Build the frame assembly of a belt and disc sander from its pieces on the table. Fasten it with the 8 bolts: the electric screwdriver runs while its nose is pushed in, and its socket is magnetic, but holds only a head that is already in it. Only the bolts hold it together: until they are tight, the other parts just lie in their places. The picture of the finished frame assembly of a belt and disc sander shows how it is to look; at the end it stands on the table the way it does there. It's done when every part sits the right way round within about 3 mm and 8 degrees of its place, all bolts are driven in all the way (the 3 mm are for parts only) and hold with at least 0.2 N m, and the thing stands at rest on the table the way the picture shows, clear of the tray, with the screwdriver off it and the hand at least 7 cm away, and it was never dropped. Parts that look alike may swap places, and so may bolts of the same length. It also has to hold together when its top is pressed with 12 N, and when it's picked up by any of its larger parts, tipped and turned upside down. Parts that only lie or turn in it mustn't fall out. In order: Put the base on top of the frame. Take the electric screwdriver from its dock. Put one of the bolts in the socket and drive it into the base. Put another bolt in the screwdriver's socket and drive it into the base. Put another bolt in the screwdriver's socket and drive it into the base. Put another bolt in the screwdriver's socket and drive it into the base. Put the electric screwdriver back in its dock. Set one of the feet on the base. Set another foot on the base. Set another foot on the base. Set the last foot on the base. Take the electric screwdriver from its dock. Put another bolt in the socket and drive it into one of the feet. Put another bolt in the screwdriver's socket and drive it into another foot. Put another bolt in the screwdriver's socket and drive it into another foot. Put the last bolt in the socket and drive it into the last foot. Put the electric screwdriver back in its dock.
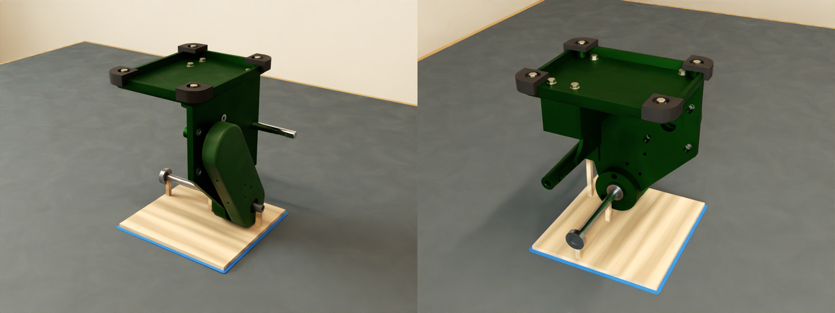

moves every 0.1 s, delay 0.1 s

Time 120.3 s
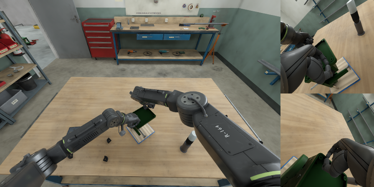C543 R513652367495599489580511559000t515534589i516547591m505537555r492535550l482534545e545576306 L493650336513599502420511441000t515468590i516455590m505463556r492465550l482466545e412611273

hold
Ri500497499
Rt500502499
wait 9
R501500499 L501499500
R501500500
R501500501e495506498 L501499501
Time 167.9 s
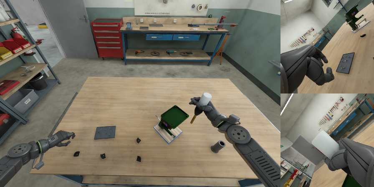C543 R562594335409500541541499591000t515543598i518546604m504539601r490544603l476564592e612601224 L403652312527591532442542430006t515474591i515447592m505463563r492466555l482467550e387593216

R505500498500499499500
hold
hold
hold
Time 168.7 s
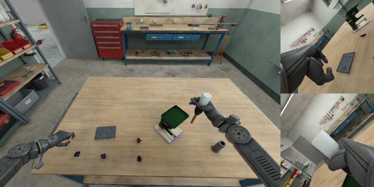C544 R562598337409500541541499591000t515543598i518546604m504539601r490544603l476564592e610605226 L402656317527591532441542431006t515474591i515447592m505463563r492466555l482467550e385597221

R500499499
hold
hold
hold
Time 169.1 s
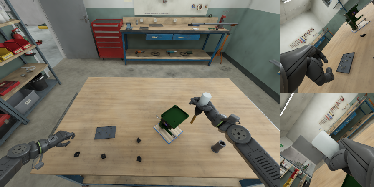C544 R561598337409500541541499591000t515543598i518546604m504539601r490544603l476564592e609605226 L401656317527591532441542431006t515474591i515447592m505463563r492466555l482467550e384597221

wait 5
L500499499
R500498498
Re508497502
Re514495504
R501498499e520491506 L500499499
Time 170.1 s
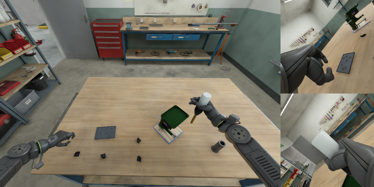C544 R561598337409500541541499591000t515543598i518546604m504539601r490544603l476564592e611605226 L402656317527591532441542431006t515474591i515447592m505463563r492466555l482467550e384598221

Re525486508 L500498499e492505497
Re527481510 Le492506496
Re528477511 L500498499e491507496
Re527474512 Le492508496
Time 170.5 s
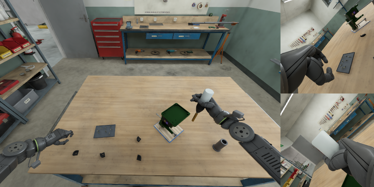C544 R560593341409500541541499591000t515543598i518546604m504539601r490544603l476564592e618595233 L400650319527591532442542430006t515474591i515447592m505463563r492466555l482467550e380594223

Re525473513 Le491510496
Re524475514 Le490512496
Re519481512 Le490512496
Re514485510 Le491512496
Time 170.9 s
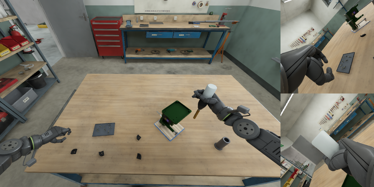C544 R561589337409500541541499591000t515543598i518546604m504539601r490544603l476564592e625584232 L401647316527591532441542431006t515474591i515447592m505463563r492466555l482467550e378594218

Re510490507 Le492512496
R499499498 L500500499
Le495511498
hold
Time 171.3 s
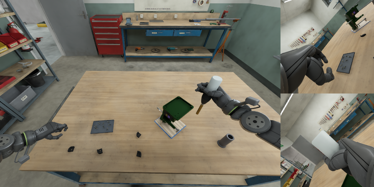C544 R562576338409500542542499591000t515543598i518546604m504539600r490544603l476564592e628569234 L402634319527591532441542431006t515474591i515447592m505463563r492466555l482467550e377584219

R500500499 Le497510498
L500500499
hold
Rr500498500
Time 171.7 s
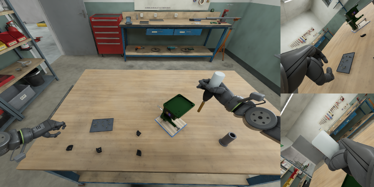C543 R561571338409500541541499591000t515543598i518546604m504539600r490544603l476564592e628565235 L401629318527591532441542431006t515474591i515447592m505463563r492466555l482467550e376581218

hold
Rr500499500
Rr500501500
hold
Rt508528477
Rr501497499
Rr501496498
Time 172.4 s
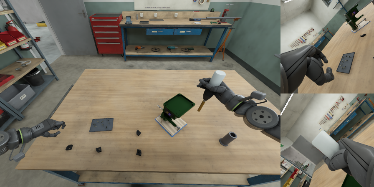C543 R561570338409500542542499591000t515543598i518546604m504539600r490545604l476564592e628564235 L401628318528591532441542431006t515474591i515447592m505463563r492466555l482467550e376580218

hold
Rr500498500
Ri499474484r500501501l500499500
Rr500500501
Rr499500500
Ri499474485r500499499
Rr500499500
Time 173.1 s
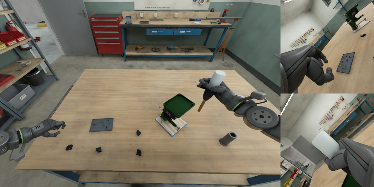C543 R561570338409500542542499591000t515543598i517546604m504538600r489544603l476564592e628564235 L401628318528591532441542431006t515474591i515447592m505463563r492466555l482467550e376580218

Rr500499499
Rr500498499
Rr500499499
Ri499474484r501498500
hold
hold
Rr499500500
hold
Rr500501500
Rr501499500
Rr501498499
Rr500497499
Rr500498499
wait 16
Rl501499500
hold
hold
Rl500499500
hold
hold
hold
hold
hold
hold
hold
hold
hold
hold
hold
hold
hold
hold
hold
L502501501500502502500
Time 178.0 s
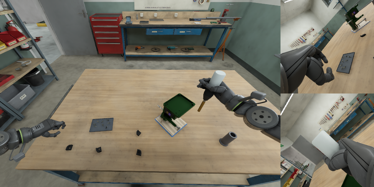C543 R561570338409500542542499591000t515543598i517546604m504538600r490543603l476563592e628564235 L401628318528591532441542431006t515474591i515447592m505463563r492466555l482467550e376580218

L503503504501505505500
L505505508502509508500
L506506510502512511500
L508507512502515513500
